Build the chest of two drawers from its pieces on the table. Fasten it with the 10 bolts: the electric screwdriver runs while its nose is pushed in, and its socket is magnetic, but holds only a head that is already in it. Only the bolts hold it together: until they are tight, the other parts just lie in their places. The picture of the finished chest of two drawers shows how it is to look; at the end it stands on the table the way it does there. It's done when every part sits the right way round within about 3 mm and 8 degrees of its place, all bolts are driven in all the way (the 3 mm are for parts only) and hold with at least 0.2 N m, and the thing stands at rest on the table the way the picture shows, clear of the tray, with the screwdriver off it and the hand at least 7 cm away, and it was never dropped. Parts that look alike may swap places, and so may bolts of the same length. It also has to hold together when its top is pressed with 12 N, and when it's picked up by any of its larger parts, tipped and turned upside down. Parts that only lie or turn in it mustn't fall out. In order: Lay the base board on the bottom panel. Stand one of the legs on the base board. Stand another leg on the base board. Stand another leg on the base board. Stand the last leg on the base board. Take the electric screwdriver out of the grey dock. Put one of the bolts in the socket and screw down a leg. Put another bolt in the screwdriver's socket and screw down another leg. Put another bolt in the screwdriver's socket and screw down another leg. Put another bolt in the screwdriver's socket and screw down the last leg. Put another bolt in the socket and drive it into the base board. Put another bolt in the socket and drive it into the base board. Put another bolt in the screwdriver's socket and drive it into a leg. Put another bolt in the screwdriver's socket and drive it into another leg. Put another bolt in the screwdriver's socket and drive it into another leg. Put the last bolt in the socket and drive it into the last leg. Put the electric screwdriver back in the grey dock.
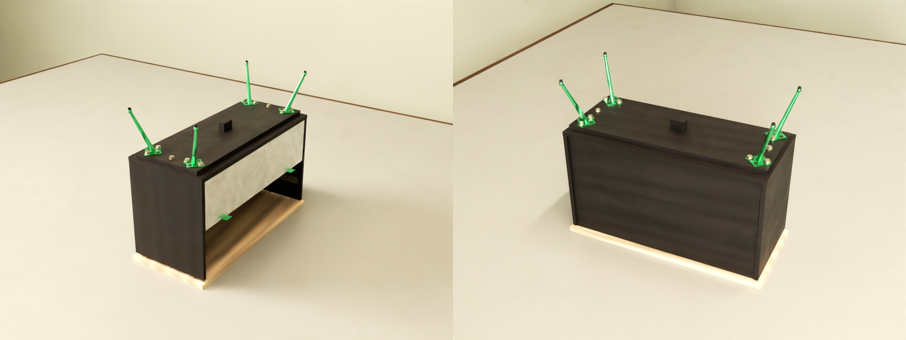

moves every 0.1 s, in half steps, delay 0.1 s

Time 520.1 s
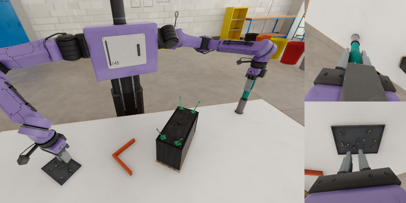C534 R399640342501599511408497538022e341544383 L634607425500600501421501438037e583557491

R506494487495582508500
R506494487494582506500
R506494487494584506500
R504494488494582506500
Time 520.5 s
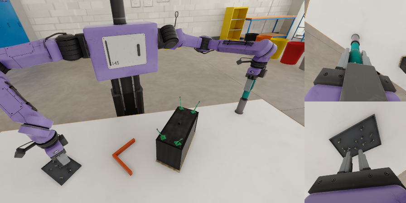C534 R400639341501600507433495574022e341543382 L634607425500600501421501438037e583557491

R506494487495584504500
R504496488495582504500
R506496487494584502500
R503496486494582502500
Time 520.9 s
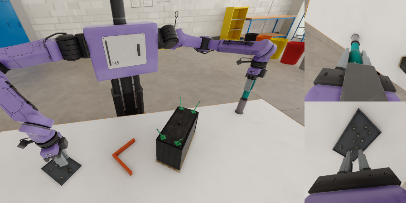C534 R401638339500600504477496597022e342543381 L634607425500600501421501438037e583557491

R505494485494582502500
R505494485494582502500
R506494487494584500500
R504496488494584500500
